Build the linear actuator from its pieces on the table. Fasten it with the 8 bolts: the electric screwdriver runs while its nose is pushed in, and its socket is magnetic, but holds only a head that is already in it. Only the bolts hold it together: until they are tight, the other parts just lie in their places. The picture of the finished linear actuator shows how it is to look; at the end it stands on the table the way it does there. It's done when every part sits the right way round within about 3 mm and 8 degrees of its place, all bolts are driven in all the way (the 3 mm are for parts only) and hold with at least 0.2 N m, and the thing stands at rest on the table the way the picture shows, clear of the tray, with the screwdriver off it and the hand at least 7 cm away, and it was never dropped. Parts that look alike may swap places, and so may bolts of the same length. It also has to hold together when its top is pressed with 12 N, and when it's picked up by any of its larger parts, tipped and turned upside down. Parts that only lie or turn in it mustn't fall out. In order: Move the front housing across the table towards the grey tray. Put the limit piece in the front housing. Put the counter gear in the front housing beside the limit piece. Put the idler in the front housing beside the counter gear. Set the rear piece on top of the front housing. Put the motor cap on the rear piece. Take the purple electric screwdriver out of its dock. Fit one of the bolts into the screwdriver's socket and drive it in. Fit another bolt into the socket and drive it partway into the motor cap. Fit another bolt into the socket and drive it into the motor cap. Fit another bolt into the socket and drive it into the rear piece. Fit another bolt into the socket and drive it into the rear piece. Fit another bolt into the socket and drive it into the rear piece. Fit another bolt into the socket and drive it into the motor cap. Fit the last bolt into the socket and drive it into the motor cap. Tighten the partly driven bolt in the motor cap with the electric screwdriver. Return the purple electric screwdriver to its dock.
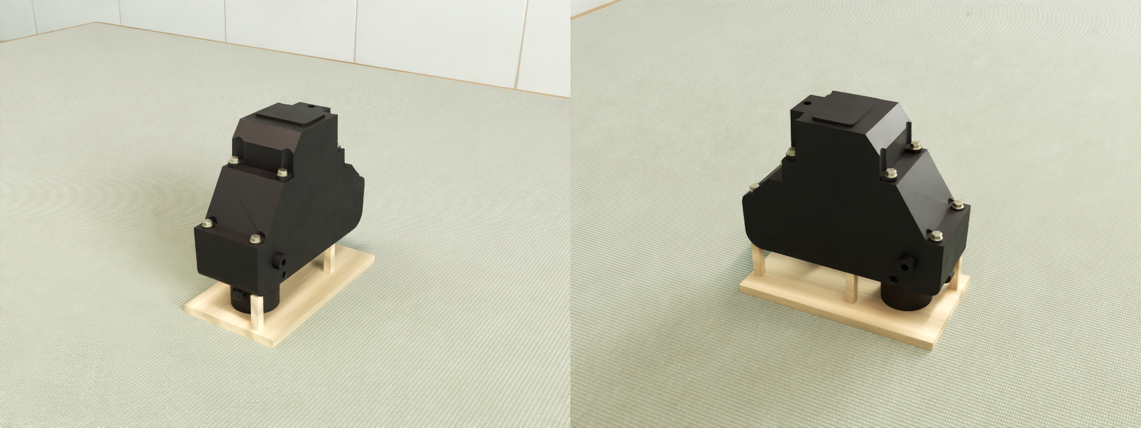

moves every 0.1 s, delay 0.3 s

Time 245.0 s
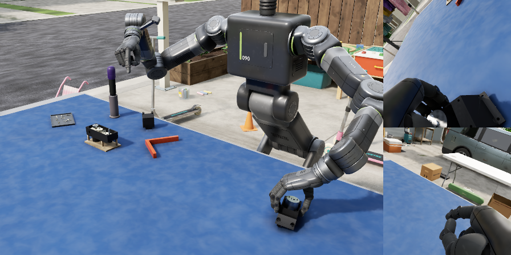C521 R446586613524591466454480413000t533578594i529610622m505540564r490538559l478538554e457604704 L562652489485599495591512462047t515486624i521424625m504424625r488425622l472425609e630591543

Lt502470493i499517497m500510498l500503500
hold
Rt499495506i498499500
Rt497476521i494498501m500501503r500500501l500500501 Li500517496
Rt491442532i491497502m501501505r500501504l500500502
Rt488429524i490497502m501503508r500501505l501501504 L500499501499500500500
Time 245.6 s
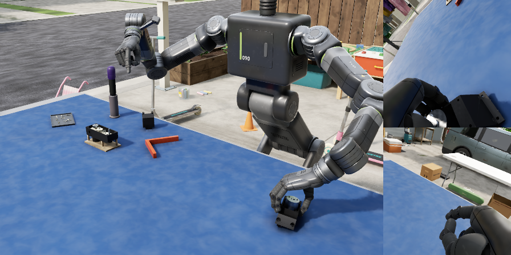C521 R446586613524591466454480413000t533578595i529610622m505540564r490538559l478538554e457604704 L562652489485599495591512461044t515483624i521425625m504424625r487424622l472429609e630591543

Rt486440508i492497501m500502507r500501505l501501504 Lt502470492
Rt490461496m500502505r500502504l501501503
hold
hold
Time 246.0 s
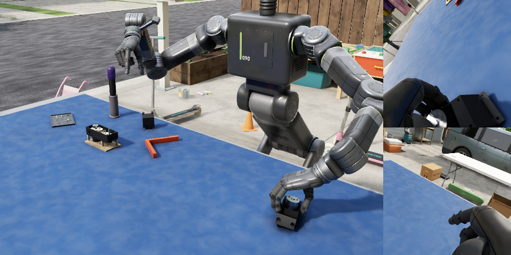C521 R446586613524591466454480413044t523515628i518607623m506542571r490539563l479538557e457604704 L562652489485599495591512461044t515484624i521425625m504425625r487425622l472429609e630591543

hold
hold
hold
hold
hold
